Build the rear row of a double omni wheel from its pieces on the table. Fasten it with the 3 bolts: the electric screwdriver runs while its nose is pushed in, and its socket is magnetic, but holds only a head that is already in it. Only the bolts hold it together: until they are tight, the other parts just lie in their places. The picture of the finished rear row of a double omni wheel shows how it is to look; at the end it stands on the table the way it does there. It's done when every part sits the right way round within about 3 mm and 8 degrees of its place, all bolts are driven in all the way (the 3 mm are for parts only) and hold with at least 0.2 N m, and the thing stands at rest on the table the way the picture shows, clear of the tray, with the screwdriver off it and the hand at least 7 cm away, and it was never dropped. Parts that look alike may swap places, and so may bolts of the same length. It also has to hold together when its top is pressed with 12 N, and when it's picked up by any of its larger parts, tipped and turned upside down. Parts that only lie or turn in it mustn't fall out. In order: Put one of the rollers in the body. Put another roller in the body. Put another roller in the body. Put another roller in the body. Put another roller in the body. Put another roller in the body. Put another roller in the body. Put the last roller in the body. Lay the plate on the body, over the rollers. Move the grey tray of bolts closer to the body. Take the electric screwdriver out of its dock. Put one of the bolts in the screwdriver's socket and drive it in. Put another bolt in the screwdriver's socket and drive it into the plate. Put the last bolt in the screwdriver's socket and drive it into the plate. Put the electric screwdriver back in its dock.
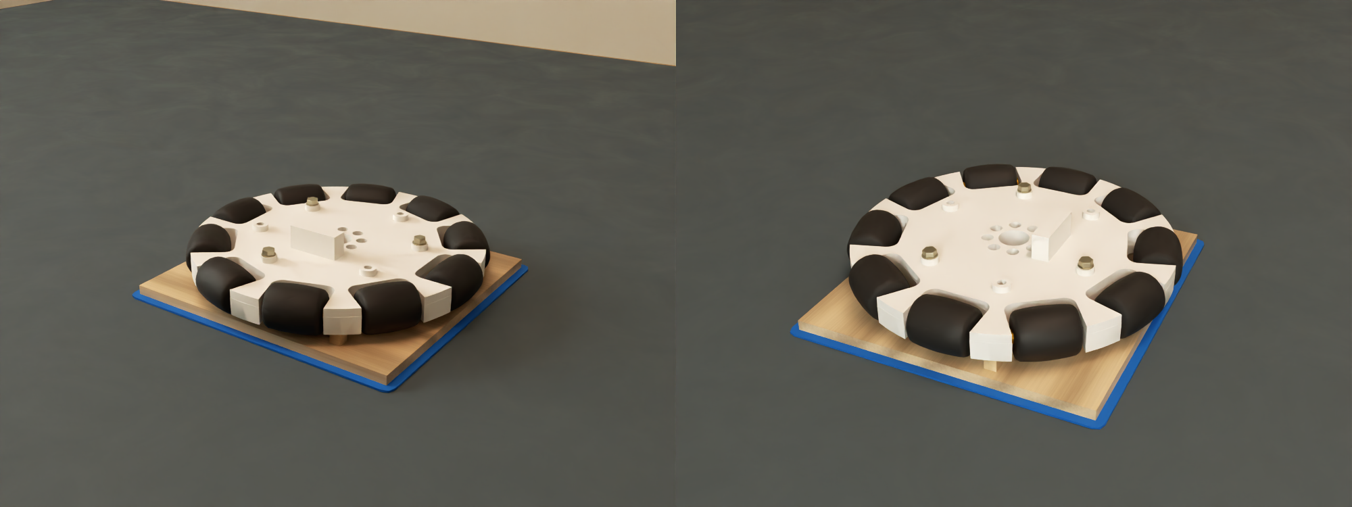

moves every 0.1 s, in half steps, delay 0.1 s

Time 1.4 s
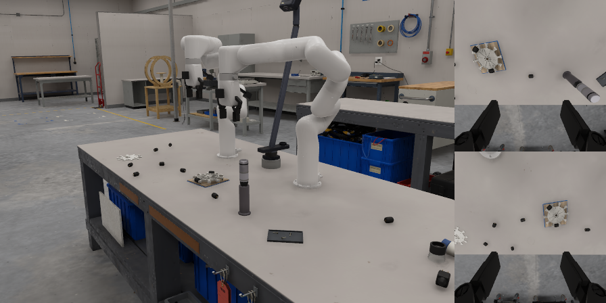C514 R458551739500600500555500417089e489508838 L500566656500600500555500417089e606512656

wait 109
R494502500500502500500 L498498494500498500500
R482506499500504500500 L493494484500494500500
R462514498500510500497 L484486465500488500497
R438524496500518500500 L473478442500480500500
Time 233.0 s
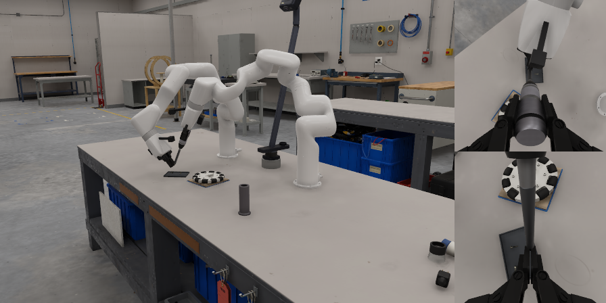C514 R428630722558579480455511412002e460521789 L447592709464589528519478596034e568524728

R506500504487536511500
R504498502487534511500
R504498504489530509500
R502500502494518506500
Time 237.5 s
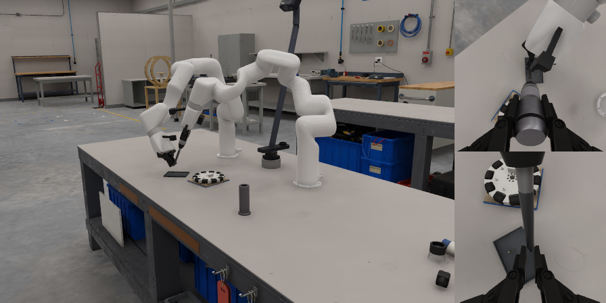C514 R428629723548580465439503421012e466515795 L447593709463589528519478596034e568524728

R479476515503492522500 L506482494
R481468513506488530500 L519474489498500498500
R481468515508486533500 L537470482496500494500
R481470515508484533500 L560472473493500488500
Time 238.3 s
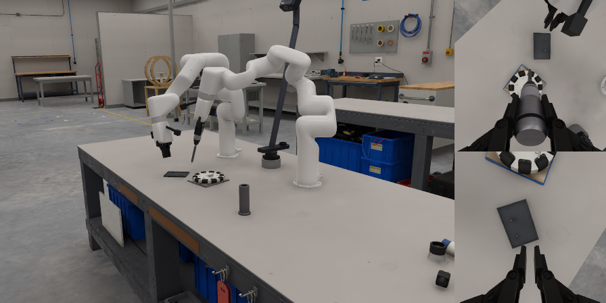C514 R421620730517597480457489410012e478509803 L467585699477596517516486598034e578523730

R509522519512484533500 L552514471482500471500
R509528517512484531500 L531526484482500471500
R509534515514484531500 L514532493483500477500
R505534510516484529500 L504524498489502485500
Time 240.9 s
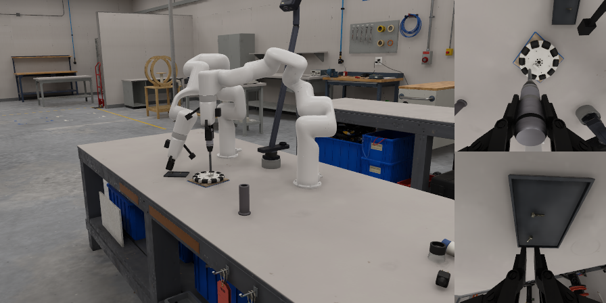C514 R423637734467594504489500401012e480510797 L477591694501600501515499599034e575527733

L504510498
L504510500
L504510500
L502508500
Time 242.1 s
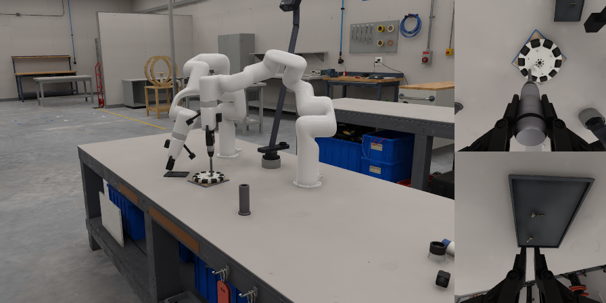C514 R423637734467594504489500401012e480510797 L478597693501600501515499599034e575527734

L500498500
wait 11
L500500500
L500504500
L500510500
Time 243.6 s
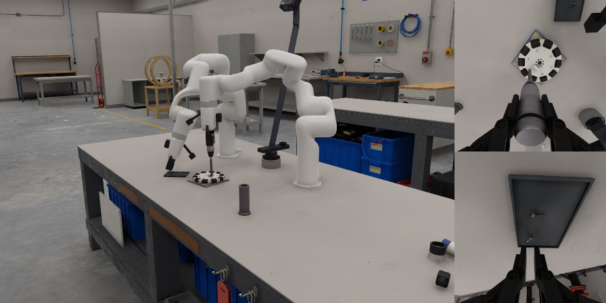C514 R423637734467594504489500401012e480510797 L478597693501600501515499599034e575527733

L500512500
L502512500
hold
L502510500
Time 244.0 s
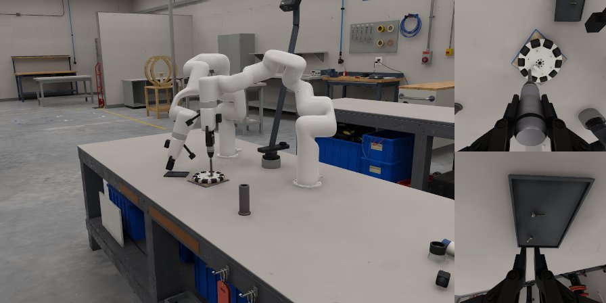C514 R423637734467594504489500401012e480510797 L478598693502600501515499599034e575527733

hold
hold
hold
hold
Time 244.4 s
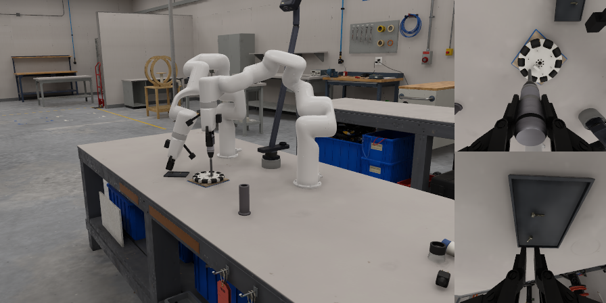C514 R423637734467594504489500401012e480510797 L478598693502600501515499599034e575527733

Le507480480
L502510500
L502512500500500500500
hold
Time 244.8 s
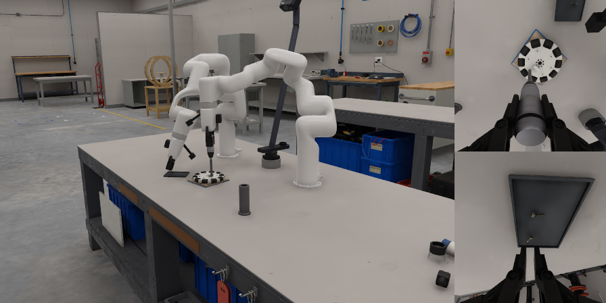C514 R423637734467594504489500401012e480510797 L478598693502600501515499599034e576525731

hold
hold
L502512500
hold
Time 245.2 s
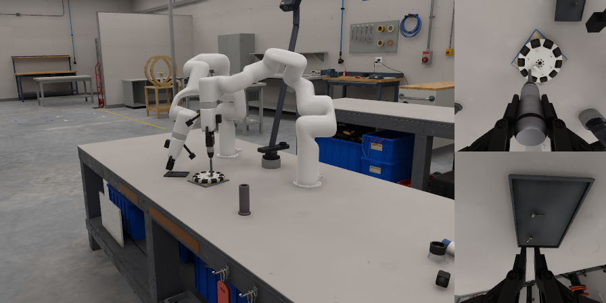C514 R423637734467594504489500401012e480510797 L478598693502600501515499599034e576525731

hold
R500500500500500500497
R500502502500504500500
R498508502500510500500 L502512500
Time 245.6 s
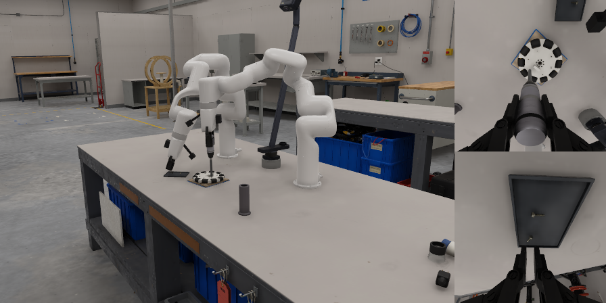C514 R423637734467594504489500401008e480510797 L478598693502600501515499599034e575525731

R498512502500514500500
R500512504500516500500
R500510502500514500500
R500508500500508500500
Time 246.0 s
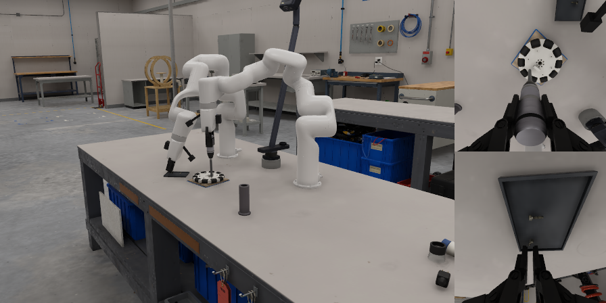C514 R423639735467594508478500402008e479511795 L478599693502600501515499599034e575525731

R500508500 L502512502
R500508502
R498506500
R498506500
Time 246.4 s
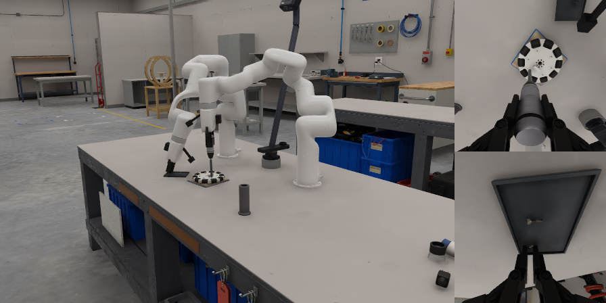C514 R423641735467594508476500403008e479511793 L478599693502600501515499599034e575525731

R500506500
R500500500 L502512500
hold
hold
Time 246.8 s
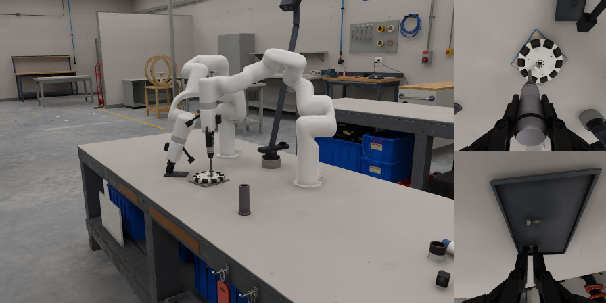C514 R423641735468594508476500403008e478512793 L477599693502600501515499599034e575525731

hold
hold
hold
hold
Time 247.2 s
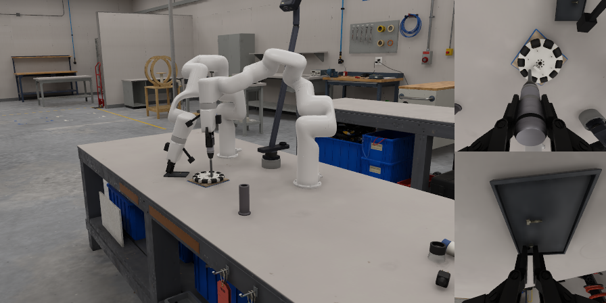C514 R423641735467594508476500403008e478512793 L478599693502600501515499599034e575525731

R500502500
R500504500500500500495 L502512500
hold
hold
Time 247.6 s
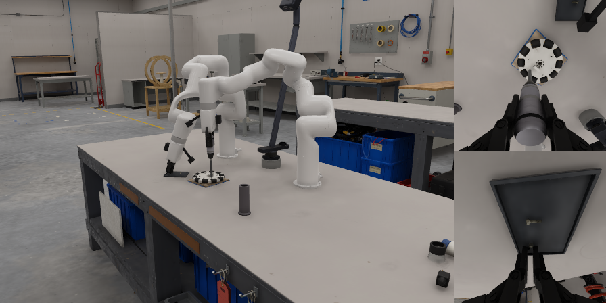C514 R423641735467594508476500403008e478512793 L477599693502600501515499599034e575525731

hold
hold
hold
hold
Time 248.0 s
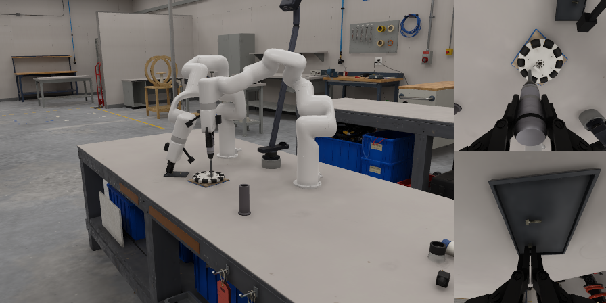C514 R423641735467594508476500403002e478512793 L478599693502600501515499599034e575525731

L502512500
hold
hold
hold
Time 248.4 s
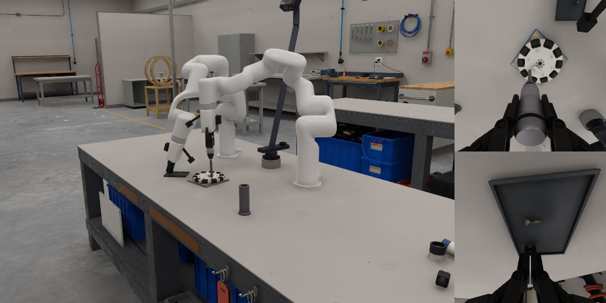C514 R423641735467594508476500403002e478512793 L477599693502600501515499599034e575525731

hold
hold
hold
hold
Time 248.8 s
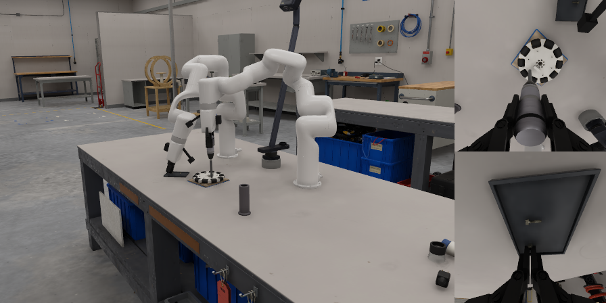C514 R423641735467594508476500403002e478512793 L478599693502600501515499599034e575525731

hold
hold
hold
hold
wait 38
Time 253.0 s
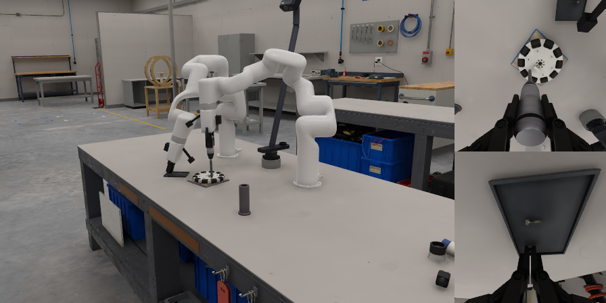C514 R423641735467594508476500403002e478512793 L477599693502600501515499599034e575525731

hold
hold
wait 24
R500496502
R502484502
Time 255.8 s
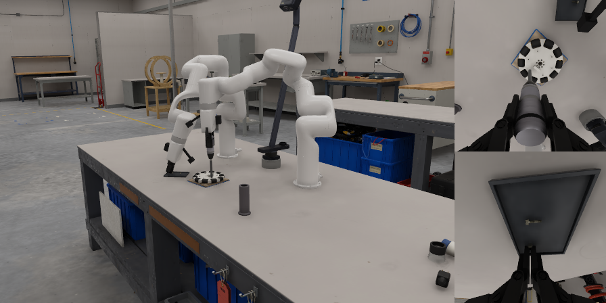C514 R423641735467594508476500403002e478512793 L477599693502600501515499599034e575525731

R500470500500500494500
R502458500503500482500
R502450502506500472500
R504446500504500466500
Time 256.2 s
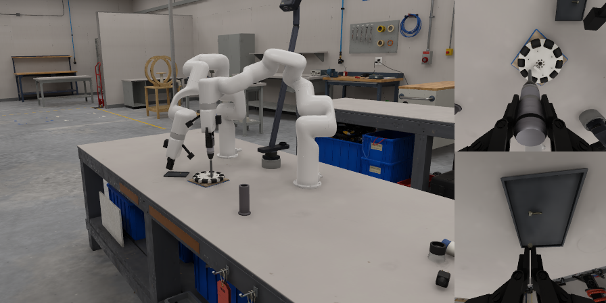C514 R423636735473596509476502403002e480510797 L477599693502600501515499599034e575525731

R502450498504500462500
R499458490504500460500
R495472480506498460500
R489486475506500460500
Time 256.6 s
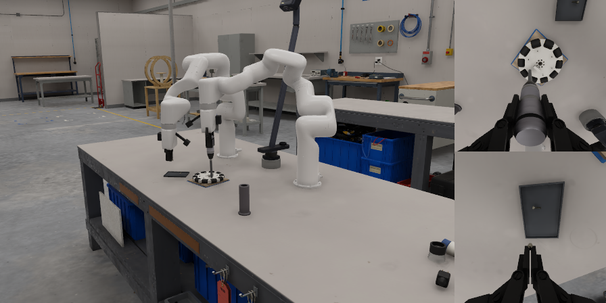C514 R423625734498599512478511403002e479509799 L477599693502600501515499599034e575525731

R486498469504500462500 L502504502
R484508463504500462500 L502492504
R484516459504498462500 L502466504
R488524463504500460500 L500436502
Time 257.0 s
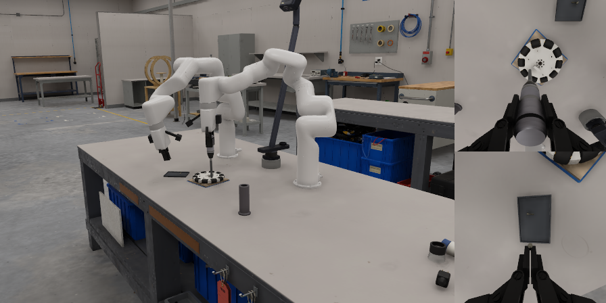C514 R420624728525596515483519403002e468516791 L478598693502600500515499599034e576525731

R495526474504500462500 L480418505504500504500
R503524482502500462500 L457432518511500513500
R511522489502500462500 L432456528517500521500
R512522495504500462500 L414476533520500527500
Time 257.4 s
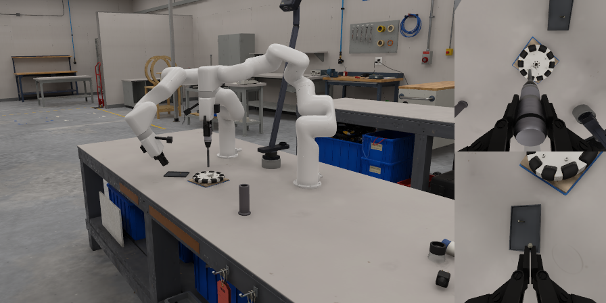C514 R419628722550585517490525404002e454530781 L474585696497600504515497599034e576522728

R518520497502500462500 L414496537522500531500e481492483
R522520501502500462500 L422514538524500533500
R520520505504502466500 L438530533522500531500
R520518505504500470500 L452536527518500527500
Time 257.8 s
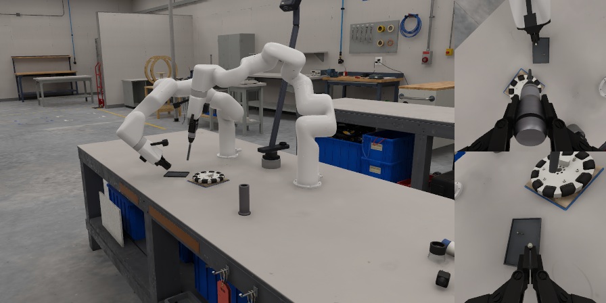C514 R423633721571568519498529404002e444545778 L456584704477595520518484597034e572520723

R516512505501500478500 L467534524511500519500
L481530515
R500502500 L492518508
hold
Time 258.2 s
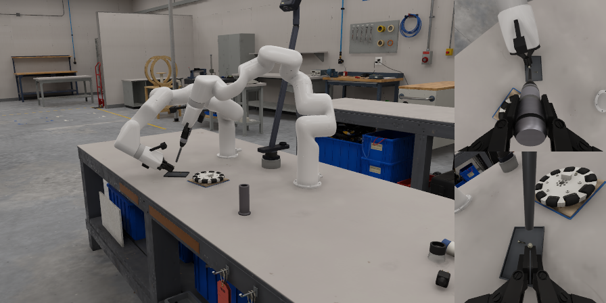C514 R426636722581555519502530405002e440553777 L448591709465589528520478595034e570519722

hold
L500498500502500500500
hold
hold
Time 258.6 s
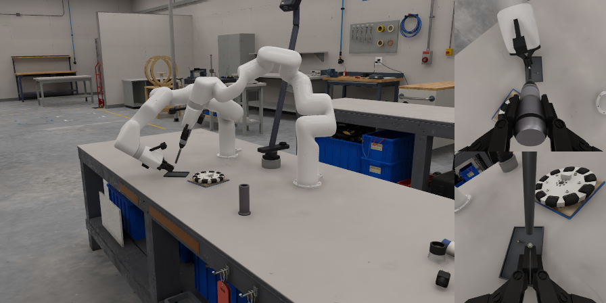C514 R426636722581555519502530405002e440553777 L448592709465589529520477595034e569520722

hold
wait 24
R502498500
R504494498500500498500
R504492498500502496500
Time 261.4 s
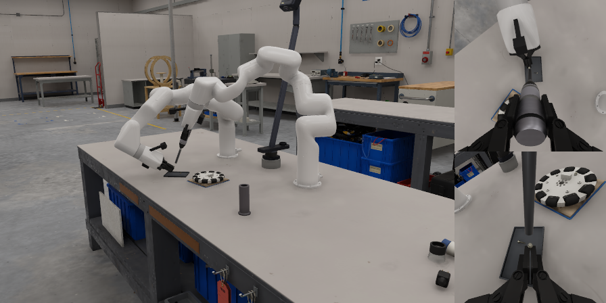C514 R426635722581555519502530405002e440553777 L448592709465589529520477595034e569520722

R504490498502502496500
R504490500502502496500
R506488498500500496500
R504490498500502496500
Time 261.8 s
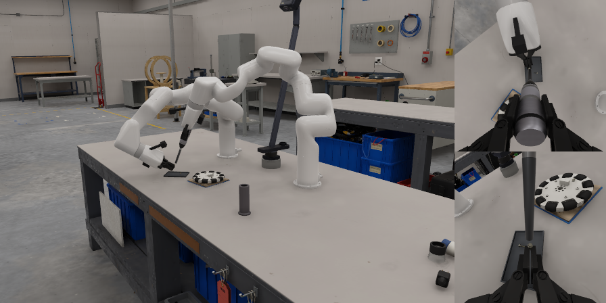C514 R427633722583553519502531405002e440553777 L448592709465589529520477595034e569520722

R502492498
R502494498
R504494498
hold
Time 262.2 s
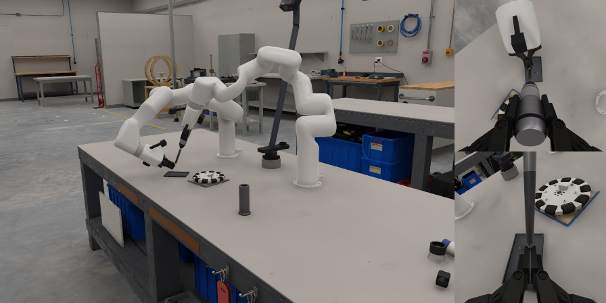C514 R428632721584552518501531405002e439553777 L448592709465589529520477595034e569520722

R502494498
R502494498
R500500500
R500502500
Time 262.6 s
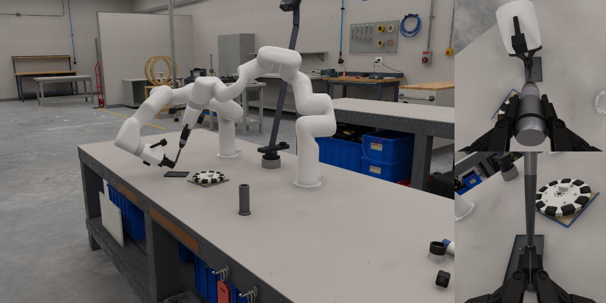C514 R428631721583552518501531405002e440552777 L448592709465589529520477595034e569519722

hold
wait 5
R500498498
R502496498
R504496500
